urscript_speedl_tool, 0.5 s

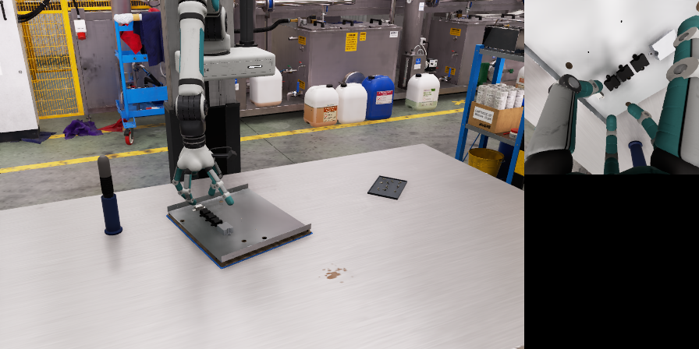R -174 572 1153, 3 100 1, -84 3 -54, 55, tips 0 -35 146, 113 -37 129, 21 29 146, -21 29 146, -111 -36 131. Base. Camera 650, 0 40 91, 100 0 0

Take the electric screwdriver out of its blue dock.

speedl(in_tool([0.002, -0.007, -0.001, -0.01, 0.00, 0.00]), a=5)
rq_move(166)
set_thumb([0.000, 0.000, 0.000])
set_index([0.000, 0.000, 0.000])
set_middle([0.000, 0.000, 0.000])
set_ring([0.000, 0.000, 0.000])
set_little([0.000, 0.000, 0.000])
set_base([-0.004, 0.119, 0.000])
